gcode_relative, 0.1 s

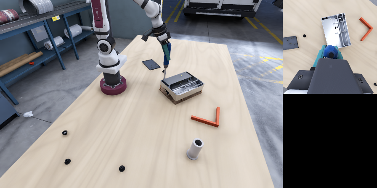R 318 81 230, 33 16 -93, 48 -88 2, 29. Camera 400 -648 591, -23 71 -66, 95 30 0

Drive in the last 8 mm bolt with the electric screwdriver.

G91 G1 X0.0 Y0.0 Z-1.5 A0.0 B0.0 C0.0 S0.1
